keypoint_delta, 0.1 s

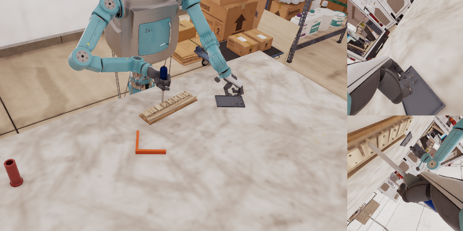R 18 902 1289, 27 3 -96, 96 -1 27, 0, tips 37 63 103, 19 34 73, 5 33 72. L 367 1017 1398, 0 100 0, -100 0 4, 0, tips 18 -36 106, 18 -58 108, 6 -44 74. Base. Camera 1060, 4 64 77, 100 -6 0

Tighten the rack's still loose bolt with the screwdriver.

R500504501499498499499499499t498503499i503512483m500511485 L500500500505500499496500499t500500500i500500500m500500500
